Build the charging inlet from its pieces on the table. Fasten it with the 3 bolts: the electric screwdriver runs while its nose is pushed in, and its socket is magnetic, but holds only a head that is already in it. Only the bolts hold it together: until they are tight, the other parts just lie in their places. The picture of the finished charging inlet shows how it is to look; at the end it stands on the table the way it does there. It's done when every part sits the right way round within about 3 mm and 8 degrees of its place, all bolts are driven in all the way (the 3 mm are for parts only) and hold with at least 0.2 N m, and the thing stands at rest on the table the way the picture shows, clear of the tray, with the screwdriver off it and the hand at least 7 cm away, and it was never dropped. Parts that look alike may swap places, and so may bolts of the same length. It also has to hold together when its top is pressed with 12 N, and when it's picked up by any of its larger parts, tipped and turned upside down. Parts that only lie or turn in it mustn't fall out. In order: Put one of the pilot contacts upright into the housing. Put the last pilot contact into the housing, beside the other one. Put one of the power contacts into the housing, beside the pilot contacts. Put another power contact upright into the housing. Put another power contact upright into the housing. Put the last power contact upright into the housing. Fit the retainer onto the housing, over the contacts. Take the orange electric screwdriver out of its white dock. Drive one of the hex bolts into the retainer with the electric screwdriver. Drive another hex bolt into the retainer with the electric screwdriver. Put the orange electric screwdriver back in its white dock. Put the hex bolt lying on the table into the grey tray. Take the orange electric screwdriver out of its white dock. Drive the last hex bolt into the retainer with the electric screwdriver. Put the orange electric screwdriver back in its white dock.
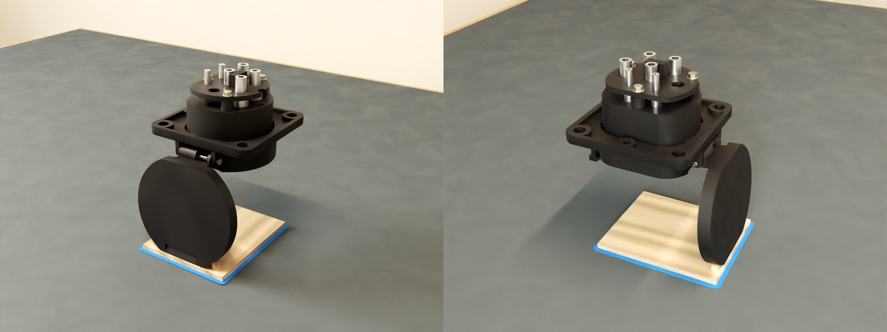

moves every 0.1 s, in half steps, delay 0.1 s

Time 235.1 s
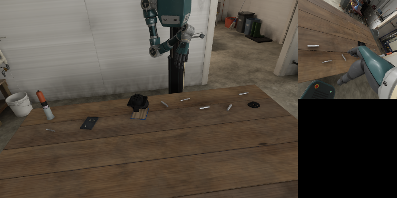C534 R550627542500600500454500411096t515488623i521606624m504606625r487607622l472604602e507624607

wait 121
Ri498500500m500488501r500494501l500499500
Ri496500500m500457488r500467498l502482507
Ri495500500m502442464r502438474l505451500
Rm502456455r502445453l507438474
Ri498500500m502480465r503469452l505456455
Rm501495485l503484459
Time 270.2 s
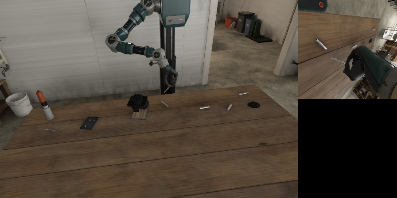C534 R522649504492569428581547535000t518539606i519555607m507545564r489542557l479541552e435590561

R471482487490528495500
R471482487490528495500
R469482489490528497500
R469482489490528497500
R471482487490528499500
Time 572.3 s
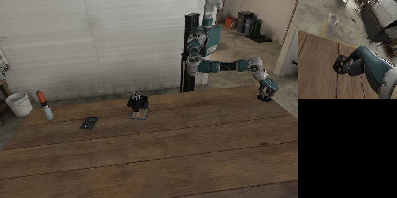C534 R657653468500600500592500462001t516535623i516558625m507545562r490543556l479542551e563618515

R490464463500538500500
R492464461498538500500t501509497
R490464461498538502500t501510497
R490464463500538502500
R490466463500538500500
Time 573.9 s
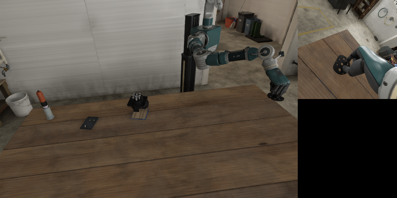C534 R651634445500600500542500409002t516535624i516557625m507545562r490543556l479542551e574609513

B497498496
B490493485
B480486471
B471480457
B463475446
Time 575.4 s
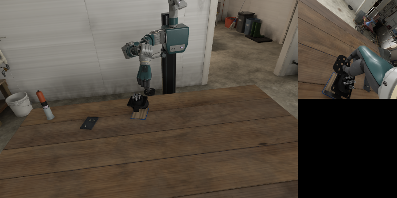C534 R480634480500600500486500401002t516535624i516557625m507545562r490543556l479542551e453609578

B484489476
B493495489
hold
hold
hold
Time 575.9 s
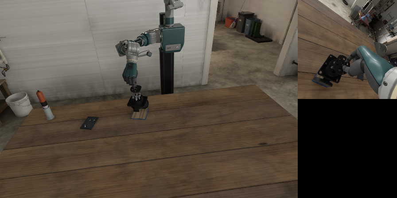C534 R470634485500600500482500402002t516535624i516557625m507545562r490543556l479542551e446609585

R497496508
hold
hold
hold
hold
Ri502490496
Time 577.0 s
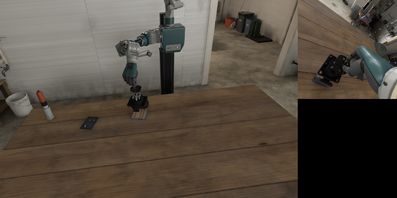C534 R469634486500600500482500402002t516534624i516557625m507545562r490543556l479542551e445609586

hold
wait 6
R502506504498500500500
R500516504496500498500
R498526504494500495500
R498530504494500495500
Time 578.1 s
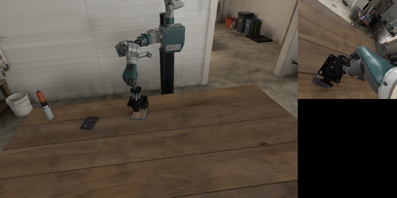C534 R468638486501600498482498402002t516534624i516557625m507545562r490543556l479542551e443611587

R500528504496500498500
R502520504
R504512502
R504506502
hold
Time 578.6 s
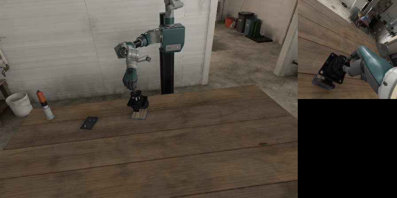C534 R468643486503600496482497402002t516534624i516557625m507545562r490543556l479542551e442614589

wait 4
R502500502
hold
hold
hold
R504500504
hold
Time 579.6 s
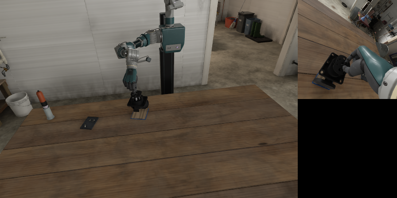C534 R469643486503600496482497402002t516534624i516557625m507545562r490543556l479542551e442614589

R502500504i502490496
R500500502
hold
R500500502t500509498
hold
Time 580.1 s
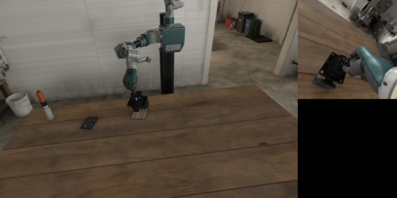C534 R468644486503600496482497402002t516534624i517556624m507545562r490543556l479542551e442614589

R502500500
Rt501510497i501491497
hold
R502500502
R504500502
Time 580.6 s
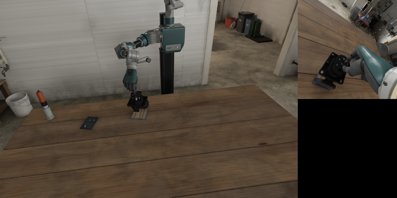C534 R468644486503600496482497402002t516534624i516556624m507545562r490543556l479542551e442614589

R504500502
R502500502
hold
hold
hold
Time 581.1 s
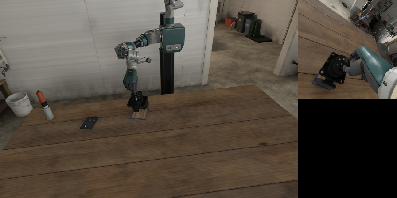C534 R468645486503600496482497402002t516534624i516556625m507545562r490543556l479542551e442614589

hold
hold
hold
R502500502498500498500
Rt501509497
hold
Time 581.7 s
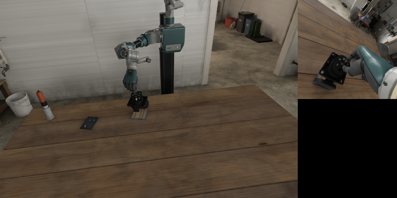C534 R468645486504600495482496402002t516534624i516556625m507545562r490543556l479542551e442614589

hold
R504502504
R502502504
hold
R500500502
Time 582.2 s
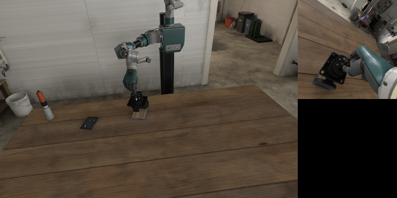C534 R468645486504600495482496402002t516534624i516557625m507545562r490543556l479542551e441615589

hold
hold
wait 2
R502500500
hold
hold
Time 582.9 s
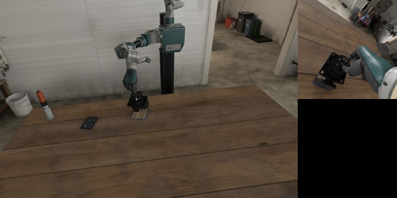C534 R468645486504600496482496402002t516534624i516556625m507545562r490543556l479542551e442615589

R504502502
hold
R502500502
hold
hold
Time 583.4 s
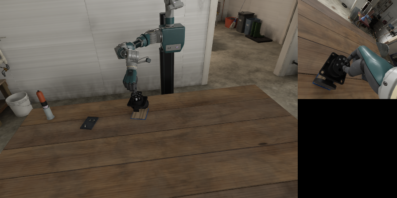C534 R468645486504600496482496402002t516534624i516556625m507545562r490543556l479542551e442615589

hold
hold
Re527570489
hold
R500504504502502502500
hold
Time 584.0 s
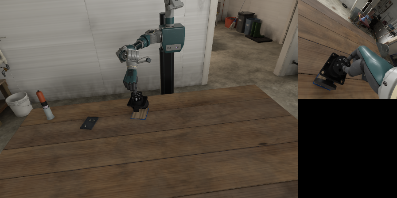C534 R468645486504600496482496402002t516534624i516556625m507545562r490543556l479542551e445623587

hold
R502500504
hold
hold
hold
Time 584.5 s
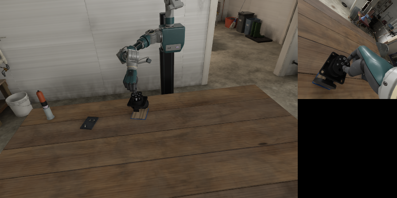C534 R468645486503600496482496402002t516534624i516556625m507545562r490543556l479542551e445623587

R500500502
hold
R500502502
hold
R502500500
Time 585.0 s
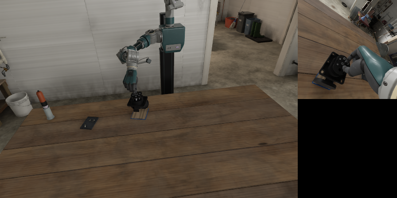C534 R468646486503600496482496402002t516534624i516556625m507545562r490543556l479542551e445623587

hold
hold
R504500502
hold
R502502502
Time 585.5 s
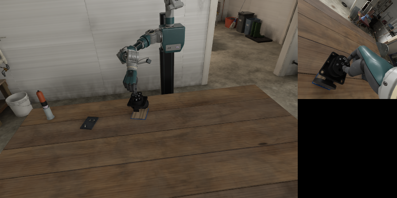C534 R468646486503600496482497402002t516534624i516556625m507545562r490543556l479542551e445623587

Rt500509498
hold
hold
hold
hold
hold
